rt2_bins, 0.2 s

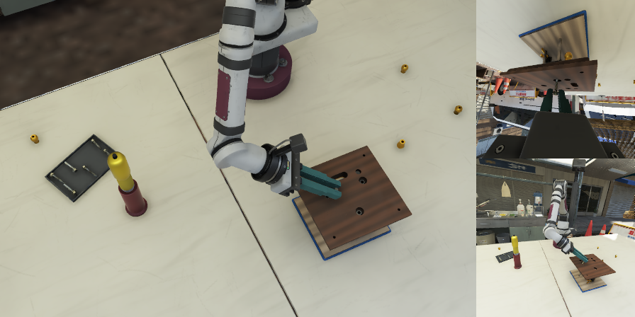R 414 -47 133, 40 73 -55, -88 48 0, 11. Camera 719 -395 1005, -45 21 -87, 43 90 0

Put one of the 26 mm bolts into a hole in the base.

0 128 128 126 127 128 128 254
